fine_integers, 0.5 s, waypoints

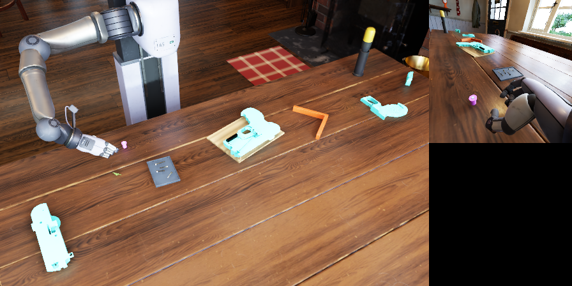R 388 -334 41, -32 54 -78, 85 52 0, 16, tips 14 20 91, 14 60 91, 5 37 62, -9 34 55. Base. Camera 1343 -511 884, -64 38 -67, 51 86 1
38846,-33356,4100,-12312,-21918,-4425,1603,1407,1958,9070,1421,5957,9127,542,3686,6228,-864,3407,5525,0,0,0

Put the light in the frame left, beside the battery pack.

36186,-28253,1603,-12323,-21934,-4383,1643,1411,1900,9072,1423,5962,9123,544,3713,6151,-862,3413,5475,-8,5,0
